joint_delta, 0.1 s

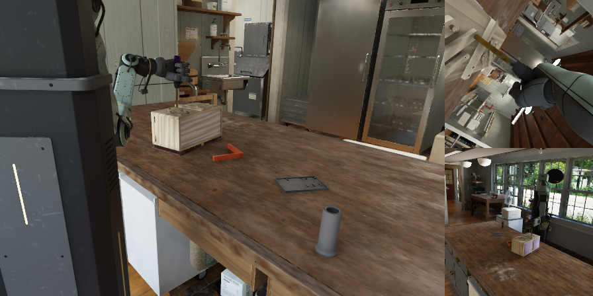R joints -2 24 105 -69 -72 -43, 658 -229 313, -15 -99 -6, 99 -15 -4, 0, tips 44 76 123, 27 49 78, 7 48 78, -13 45 71. Torso joints 565. Base. Camera -622 -312 425, 95 -3 -32, -3 -100 2

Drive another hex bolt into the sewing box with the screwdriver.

R498501492488504500500t499502499i501507493m500508494r500504496
